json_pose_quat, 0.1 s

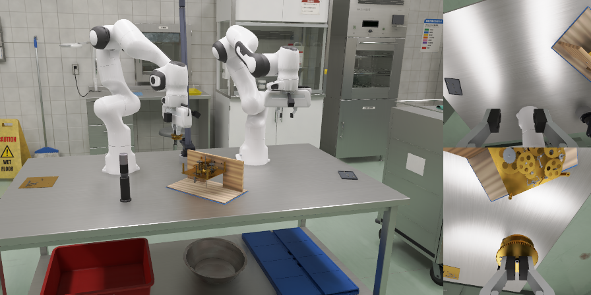R 447 -127 283, 1 -2 -100, 95 31 0, 4. L 499 341 349, 0 1 -100, -23 -97 -1, 38. Camera 2079 -364 663, -93 25 -26, 25 97 2
{"right": {"position": [0.447, -0.127, 0.283], "rotation": [0.010, 0.587, 0.810, -0.007], "gripper": 0.004}, "left": {"position": [0.499, 0.341, 0.349], "rotation": [0.004, -0.993, 0.116, -0.002], "gripper": 0.038}}

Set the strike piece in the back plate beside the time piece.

{"right": {"position": [0.438, -0.075, 0.272], "rotation": [0.006, 0.472, 0.881, -0.004]}, "left": {"rotation": [0.003, -0.993, 0.116, -0.001]}}
